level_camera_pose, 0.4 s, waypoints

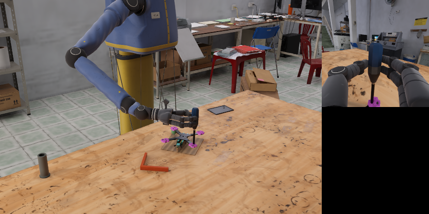R 160 701 1556, 97 2 -23, -23 0 -97, 28, tips 0 -28 176, 15 23 178, -15 22 178. Base. Camera 893, 0 38 93, 100 0 0
R540675639597502477477500403028t500500500i500500500m500500500 B500500500

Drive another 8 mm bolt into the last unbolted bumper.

R557676635586547479476500403013t500523491i500480492m500480493
